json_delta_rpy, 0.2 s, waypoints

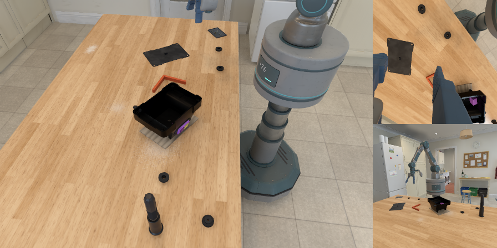R 350 -331 291, 0 0 -100, 0 100 0, 90. Base. Camera 847 727 858, -26 -62 -74, -92 38 0

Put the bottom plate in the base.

{"arm": {"position": {"x": 2.4, "y": -4.2, "z": -0.8}, "rotation": {"roll": 0.1, "pitch": 0.1, "yaw": 1.7}}}
